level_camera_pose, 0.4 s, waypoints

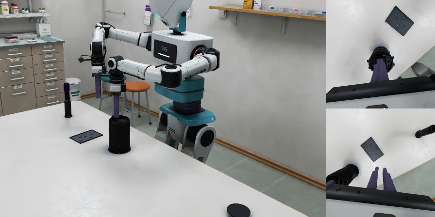R -323 591 1762, 0 100 0, -8 0 100, 17. L -203 622 1563, -1 100 0, -7 0 100, 0. Base. Camera 805, 1 35 94, 100 -4 0
R419648690500600500492500600017 L449655641499600500493500600000 B500500500

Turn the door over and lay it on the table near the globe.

L449657641499600500493500600000
